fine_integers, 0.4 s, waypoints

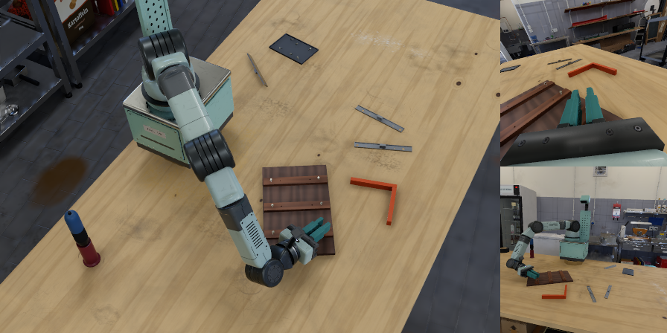R 519 -120 54, 25 95 -18, 97 -25 0, 14. Camera 917 -1001 1465, -37 53 -77, 86 51 -6
51928,-12033,5419,-15420,-11921,-12885,1357

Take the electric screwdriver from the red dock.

48022,-14952,10320,-15697,-13130,-11671,5770
